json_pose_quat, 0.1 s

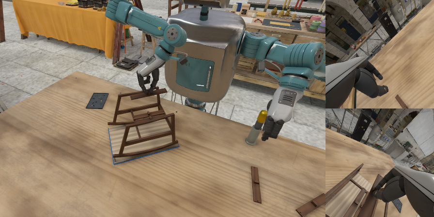R 492 -71 270, 0 -1 -100, 69 -72 1, 0, tips 15 38 124, 16 57 125, 6 44 67. L 539 350 287, 0 0 -100, -100 0 0, 12, tips 15 -28 125, 15 -65 126, 7 -44 74. Base. Camera 995 245 678, -68 -34 -65, -46 89 1
{"right": {"position": [0.492, -0.071, 0.270], "rotation": [0.004, 0.927, 0.374, 0.000], "gripper": 0.000, "thumb": [0.015, 0.038, 0.124], "index": [0.016, 0.057, 0.125], "middle": [0.006, 0.044, 0.067]}, "left": {"position": [0.539, 0.350, 0.287], "rotation": [0.000, -0.707, 0.708, 0.001], "gripper": 0.012, "thumb": [0.015, -0.028, 0.125], "index": [0.015, -0.065, 0.126], "middle": [0.007, -0.044, 0.074]}, "base": [0.000, 0.000, 0.000]}

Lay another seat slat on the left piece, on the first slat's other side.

{"right": {"thumb": [0.016, 0.044, 0.123], "index": [0.017, 0.051, 0.123]}, "left": {"position": [0.539, 0.351, 0.287], "middle": [0.006, -0.044, 0.074]}, "base": [0.004, 0.004, 0.000]}
